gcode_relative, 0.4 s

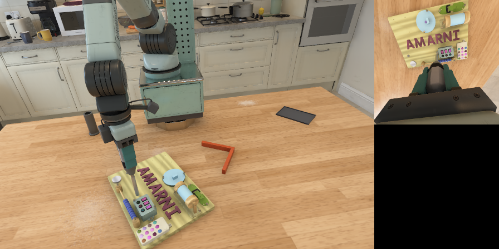R 467 -150 184, 0 -1 -100, 91 42 0, 34. Camera 945 -31 575, -84 8 -54, 13 99 -7

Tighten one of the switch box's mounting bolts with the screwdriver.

G91 G1 X-0.1 Y0.7 Z-3.5 A0.0 B0.0 C0.0 S0.5
